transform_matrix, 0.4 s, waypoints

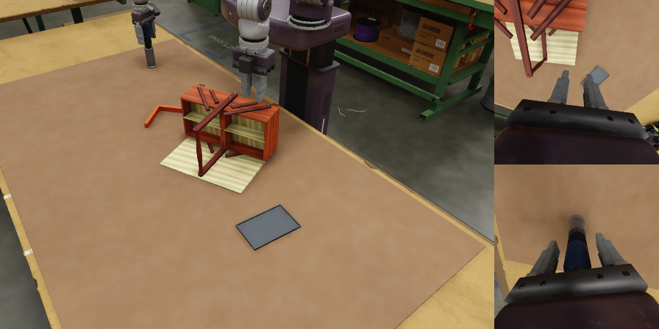R 266 -582 131, 1 0 -100, 89 46 0, 70. L 359 310 293, 0 1 -100, -38 93 1, 30. Base. Camera 902 1016 802, -45 -62 -64, -80 59 0
right matrix: -0.456 0.890 0.006 0.266 0.890 0.456 -0.004 -0.582 -0.006 0.003 -1.000 0.131; gripper: 0.070
left matrix: -0.926 -0.377 -0.001 0.359 -0.377 0.926 0.006 0.310 -0.001 0.006 -1.000 0.293; gripper: 0.030
base: 0.000 0.000 0.000

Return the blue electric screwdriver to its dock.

right matrix: -0.456 0.890 0.006 0.266 0.890 0.456 -0.005 -0.581 -0.007 0.003 -1.000 0.138
left matrix: -0.926 -0.377 -0.001 0.359 -0.377 0.926 0.005 0.310 -0.001 0.005 -1.000 0.293
